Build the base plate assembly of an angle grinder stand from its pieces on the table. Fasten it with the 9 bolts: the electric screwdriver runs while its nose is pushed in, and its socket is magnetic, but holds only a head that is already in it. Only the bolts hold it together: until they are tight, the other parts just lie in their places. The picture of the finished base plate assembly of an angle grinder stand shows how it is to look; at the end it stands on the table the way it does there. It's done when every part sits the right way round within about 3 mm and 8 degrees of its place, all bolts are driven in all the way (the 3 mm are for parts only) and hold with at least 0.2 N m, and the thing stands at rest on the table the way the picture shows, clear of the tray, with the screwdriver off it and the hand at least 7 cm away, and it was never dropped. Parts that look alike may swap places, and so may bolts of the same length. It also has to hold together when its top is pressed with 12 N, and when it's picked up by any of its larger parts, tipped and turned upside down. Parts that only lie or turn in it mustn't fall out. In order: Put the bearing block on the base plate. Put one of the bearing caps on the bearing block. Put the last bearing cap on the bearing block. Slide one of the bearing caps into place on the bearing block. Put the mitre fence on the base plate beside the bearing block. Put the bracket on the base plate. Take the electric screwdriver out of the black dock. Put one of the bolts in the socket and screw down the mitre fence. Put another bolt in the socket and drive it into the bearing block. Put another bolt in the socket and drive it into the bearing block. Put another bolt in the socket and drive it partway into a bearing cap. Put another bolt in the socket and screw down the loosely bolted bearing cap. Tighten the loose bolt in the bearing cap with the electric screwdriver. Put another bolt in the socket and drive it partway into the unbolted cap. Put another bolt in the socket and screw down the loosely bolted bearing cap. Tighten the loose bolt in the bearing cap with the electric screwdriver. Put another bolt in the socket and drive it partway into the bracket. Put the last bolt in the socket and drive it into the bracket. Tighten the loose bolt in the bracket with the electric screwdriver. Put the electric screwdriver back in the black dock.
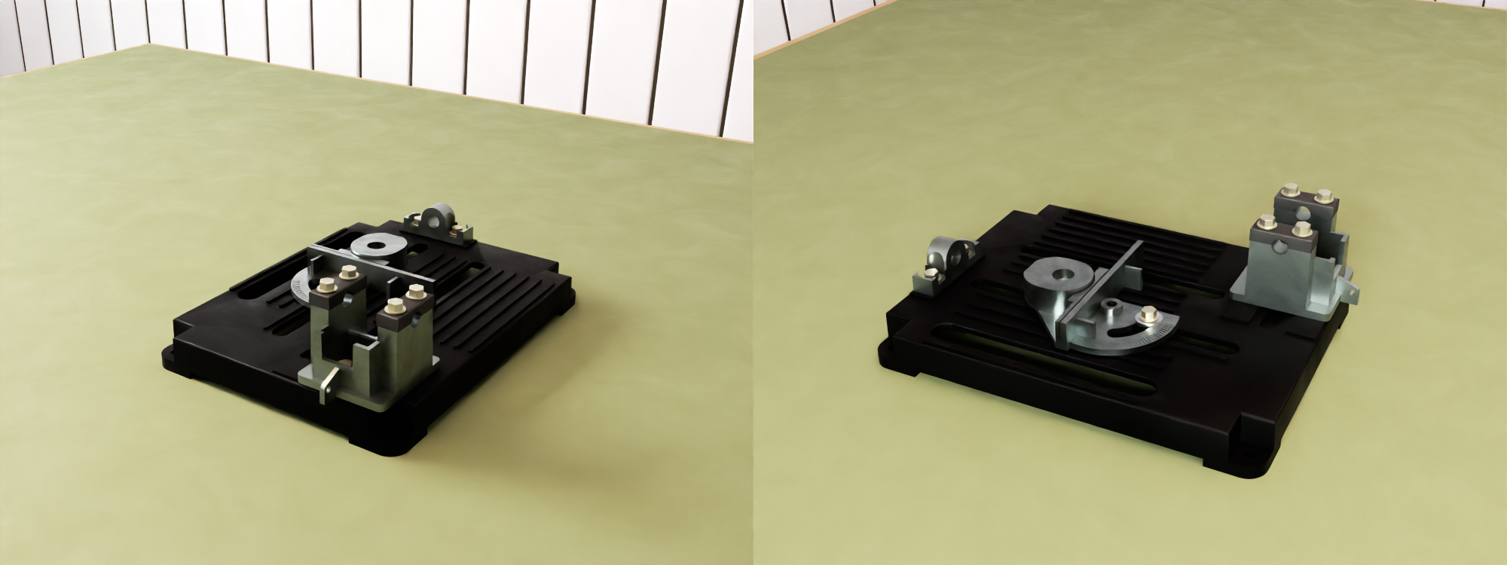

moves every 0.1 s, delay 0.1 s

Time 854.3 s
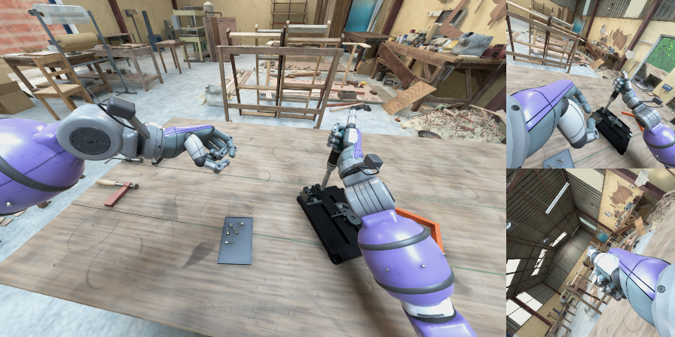C542 R548555353437487577578488562000t554600578i522535561m505532559r489529555e579596237 L490556315578557474469499405005t517467606i518439608m506456574r490460566e383547264 E510542

hold
hold
hold
hold
hold
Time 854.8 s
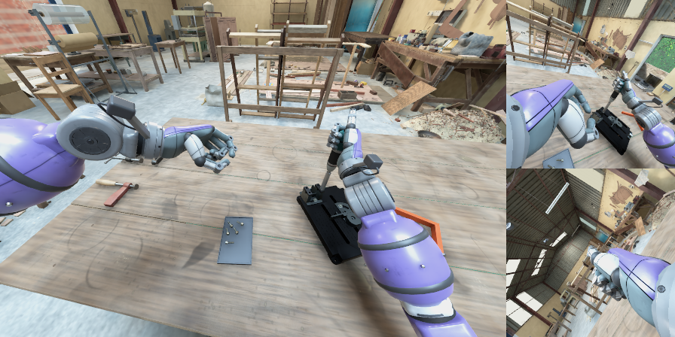C542 R548555353437487577578488562000t554600578i522535561m505532559r489529555e579596237 L490556315578557474469499405005t517467606i518439608m506456574r490460566e383547264 E510542

hold
hold
hold
hold
hold
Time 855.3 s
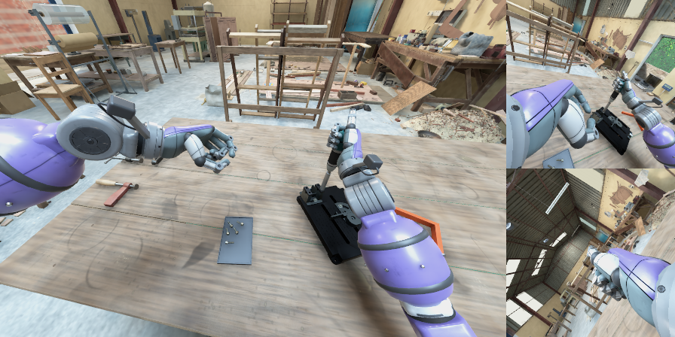C542 R548555353437487577578488562000t554600578i522535561m505532559r489529555e578596237 L490556315578557474469499405005t517467606i518439608m506456574r490460566e383547264 E510542

hold
hold
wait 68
Lt500501501i500499501
Lt500505506i498493508
Lt500518516i497479517
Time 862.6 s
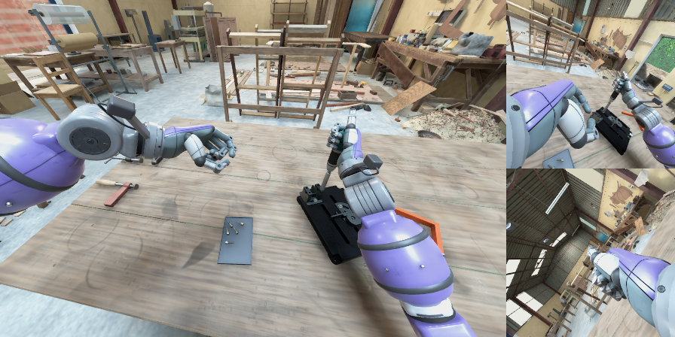C542 R548555353437487577578488562000t554600578i522535561m505532559r489529555e578596237 L490556315578557474469499405005t517467606i518438608m506456574r490460566e383547264 E510542

Lt501530517i497465515
Lt499534510i499469507
Lt499526501i501480498
Lt498514498i501492498
Lt498506498
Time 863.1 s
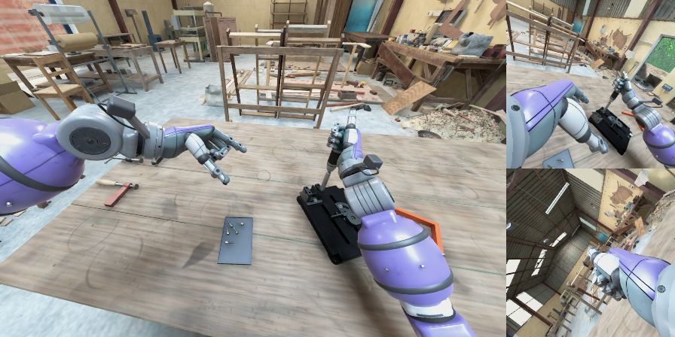C542 R548555353437487577578488562000t554600578i522535561m505532559r489529555e578596237 L490556315578557474469499405064t517506625i515399625m506456574r490460566e383547264 E510542

hold
hold
hold
hold
hold
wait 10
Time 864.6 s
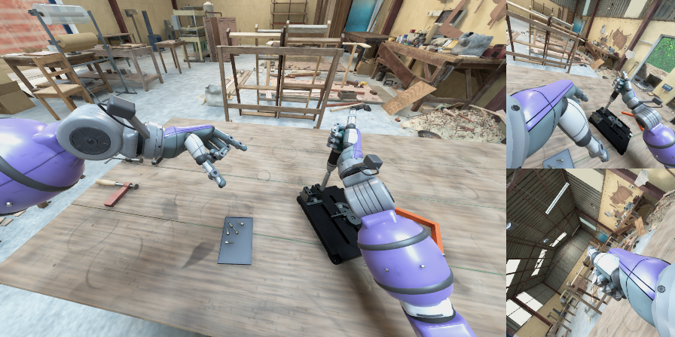C542 R548555353437487577578488562000t554600578i522535561m505532559r489529555e578596237 L490556315578557474469499405072t515512623i515395624m506456574r490460566e383547264 E510542

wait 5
R500501500 L500503501501500501500t500490501i500504501
R501497500500500500500 L500509501502501504500t500489502i500510502
R501493500 L500517501503502508500t500487501i500512501
R500489500 L500526502506504512500t500487500i500513500
R498484499500499499500 L500534502508505515500t500495500i500504500
R494480497499498499500 L499541503509505519500t500495500i500505500
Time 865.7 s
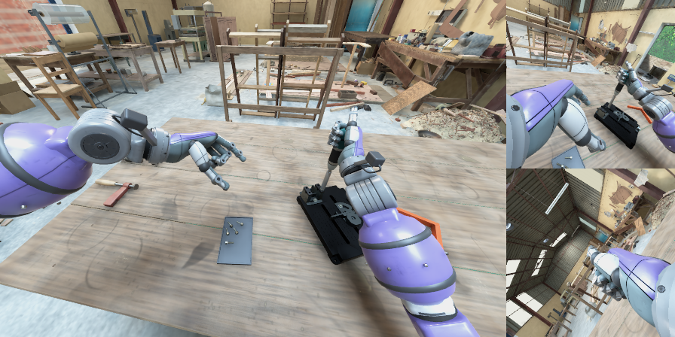C542 R548551356437486577578488562000t554600578i522535561m505532559r488529555e579595242 L489563319570567475465501406049t515496624i515409626m506456574r490460566e384548269 E510542

R488473494500495499500 L499545504510506522500t500494500i500505500
R479467490500492499500e517483514 L498546505511506522500t500495500i500504500
R471463487500490499500e517480517 L498546505511506522500t500496500i500505500
R468463485500490499500 L498546505511506521500t500496500i500505500
R467465483500490500500e509481519 L498545506510506521500
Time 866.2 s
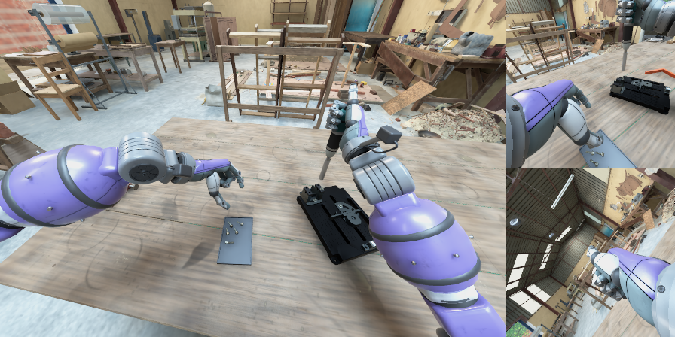C542 R539537352429487570571487569000t554600578i522535561m505532559r488529555e586588248 L487588322537591484455503411038t515489624i515416626m506456574r490460566e390556275 E510542

R466469482499490500500 L497544506509505520500t500497500i500505500
R464470481499490499500 L496541507509505518500t500497500i500505500
R462473481500491499500 L496534506507504513500t500497500i500505500
R460474480500491499500e490488523 L497529505505502509500t500496500i499505500
R461476480500490499500 L498522503502501505500t500496500i499505500
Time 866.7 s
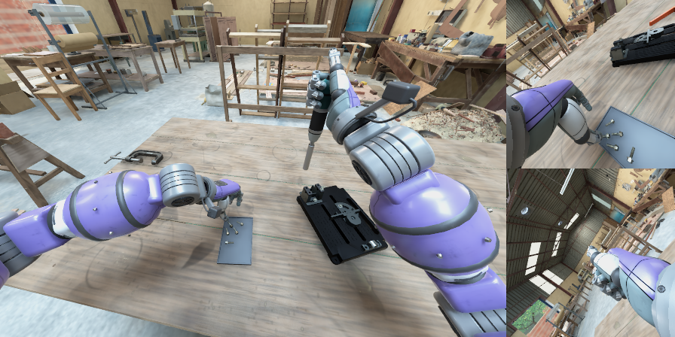C542 R519520343418487556558488581000t554600578i522535561m505532559r488529555e585580259 L484610326504600498445500416029t515484624i515424626m506456574r490460566e398565278 E510542

R462476480500490500500e489486522 L500515501t500496500i500505500
R461478480500490500500 L500507500t500496500i500506500
R460479480500490499500 L500502500501500500500t500496500i500506500
R458480480500489499500e481485523 Lt500496500i500506500
R459482481500488499500 Lt500496500i500506500
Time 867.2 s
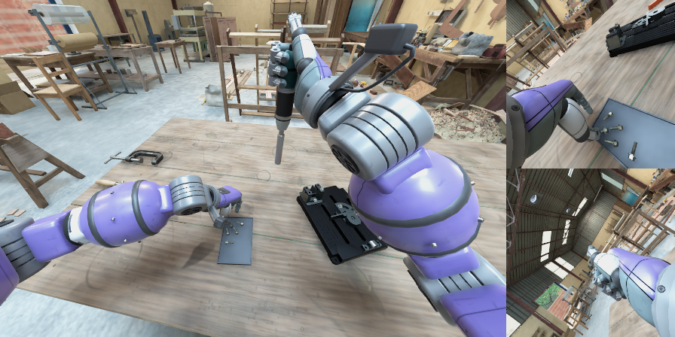C542 R498509328410486541542488590000t554600578i522535561m505532559r488529555e577575267 L483618324500600500445500417019t515478624i515432626m506456574r490460566e400569274 E510542

R459484481500488499500e481485519 Lt500496500i501506500
R463486482500488500500e488480517 Lt500496500i501506500
R472490486500490500500e497480513 Lt500495500i501506500
R482494492500493499500 Lt500495500i500505500
R492497497 Lt500495500
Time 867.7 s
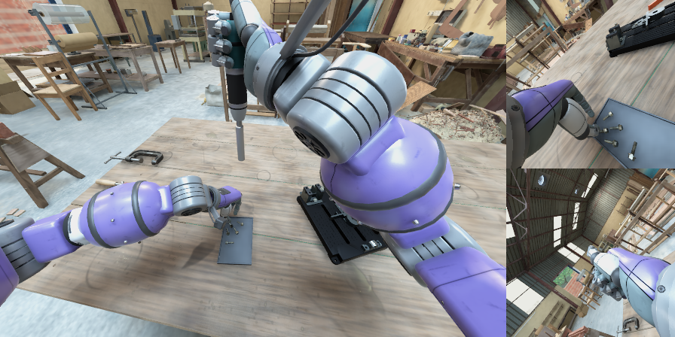C542 R477501318403486521523487597000t554600578i522535561m505532559r488529555e569566277 L484618324500600500445500417009t515472624i516441626m506456574r490460566e400569274 E510542

Lt500495500
R501500500 Lt500495500
Lt500495500
Lt500496499i501505498
Lt500498500i500500499
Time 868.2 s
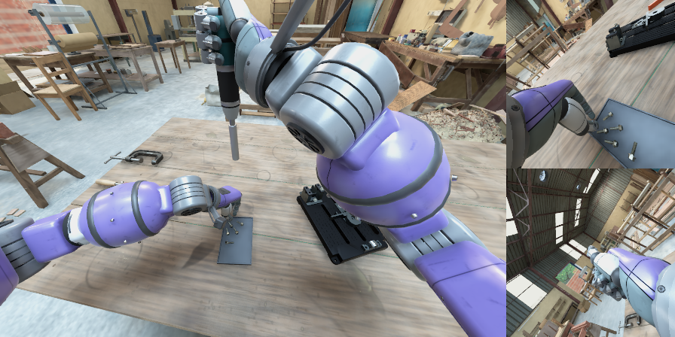C542 R475499321403486519520487597000t554600578i522535561m505532559r488529555e568564281 L484617327500600500445500417000t515464625i516444626m506456574r490460566e400568278 E510542

Li500499500
hold
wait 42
L501500499
L506501496e502500503
L510503493
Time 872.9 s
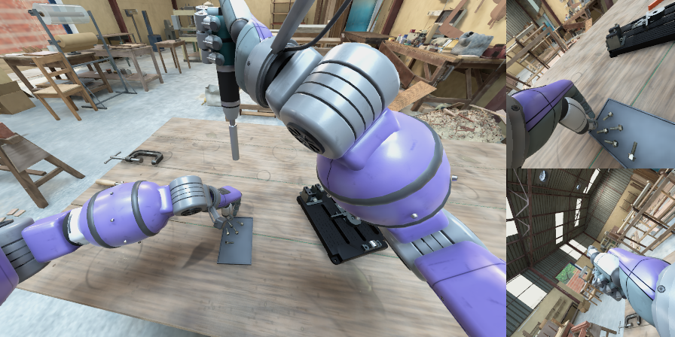C542 R475499321403486519520487597000t554600578i522535561m505532559r488529555e569564281 L484617327500600500445500417000t515462624i516444625m506456574r490460566e400568278 E510542

L512504493
L511505494
L507507496
L503509498
hold
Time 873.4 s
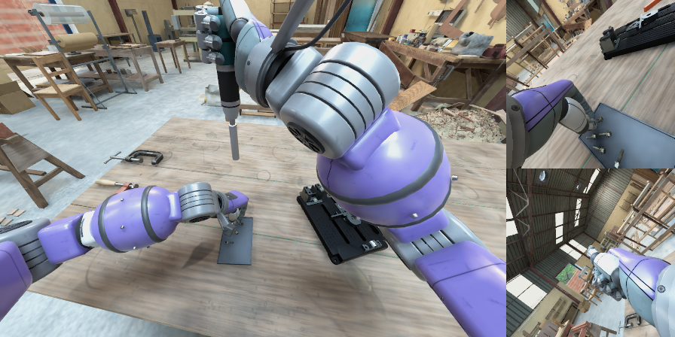C542 R475499321403486519520487597000t554600578i522535561m505532559r488529555e568564281 L489620324500600500445500417000t515462624i516444625m506456574r490460566e403571279 E510542

L500502500500501500500
hold
hold
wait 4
L500501500
L500502501
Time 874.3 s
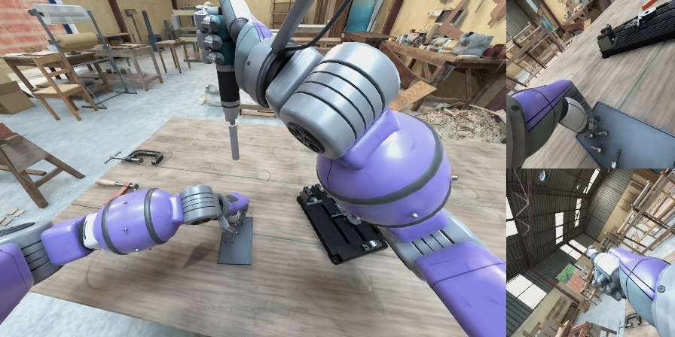C542 R475499321403486519520487597000t554600578i522535561m505532559r488529555e568564281 L489621324500600500444500417000t515462624i516444625m506456574r490460566e404571279 E510542

L500502500
hold
L500501500
L500502500
L500502500
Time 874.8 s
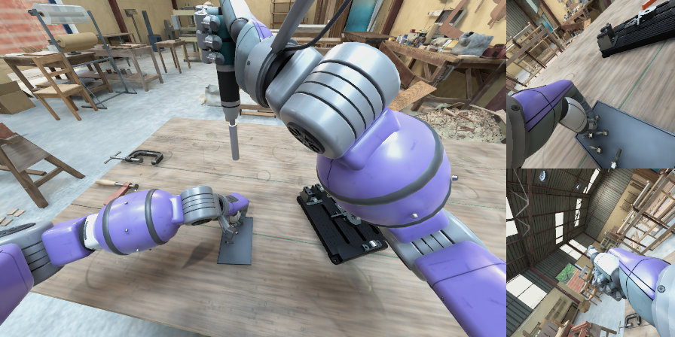C542 R475499321403486519520487597000t554600578i522535561m505532559r488529555e569564281 L489622324500600500444500417000t515462624i516444625m506456574r490460566e404571279 E510542

L500502500
L500502500
hold
L500500500
hold
hold
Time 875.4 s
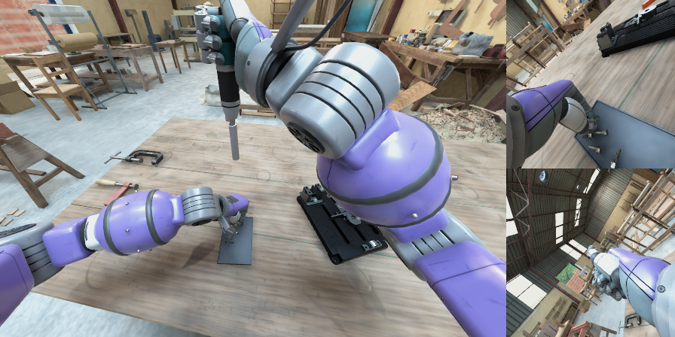C542 R475499321403486519520487597000t554600578i522535561m505532559r488529555e569564281 L489623324500600500444500417000t515462624i516445625m506456574r490460566e404572278 E510542

hold
Lt499499500
hold
hold
hold
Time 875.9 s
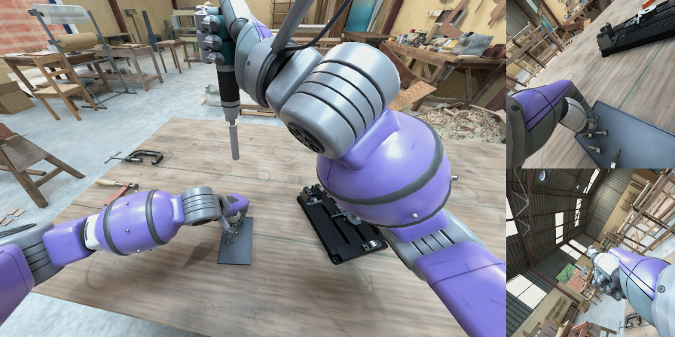C542 R475499321403486519520487597000t554600578i522535561m505532559r488529555e569564281 L489623324500600500444500417000t515462625i516444625m506456574r490460566e404572278 E510542

hold
L500500499500498500500
L502501498500495500500
L505501497500491500500
L508501496500487500500
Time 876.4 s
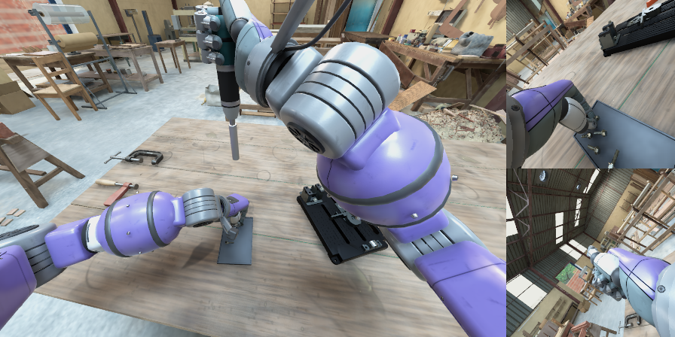C542 R475499321403486519520487597000t554600578i522535561m505532559r488529555e569564281 L489623324500600500448500414000t514461624i516444625m506456574r490460566e404573278 E510542

L509501495500484500500t501501499
L509501495500483500500
L508501496500485500500t501503500i499498500
L506500497500490500500t500502501
L503499499500495500500t500503501i499495501
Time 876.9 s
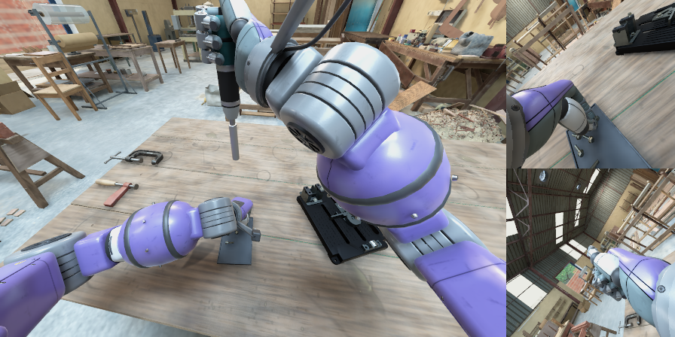C542 R475499321403486519520487597000t554600578i522535561m505532559r488529555e568564281 L494623322500600500473500404000t515463624i516444625m506456574r490460566e413580278 E510542

L501495500
L500490500
L500485499i500500499
L500485499
hold
